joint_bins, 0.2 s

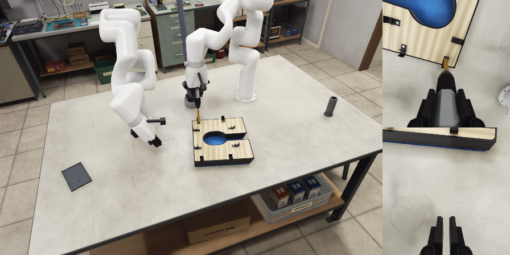R joints -23 -19 15 160 45 48 -122, 365 -299 104, 8 44 -90, 98 -19 0, 8. L joints 49 -10 14 126 4 65 61, 238 -46 235, -2 1 -100, -1 -100 -1, 29. Camera 1276 -384 923, -74 21 -64, 32 95 -6

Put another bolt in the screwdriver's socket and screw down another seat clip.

128 128 128 128 128 128 128 26 128 128 128 126 128 131 128 3
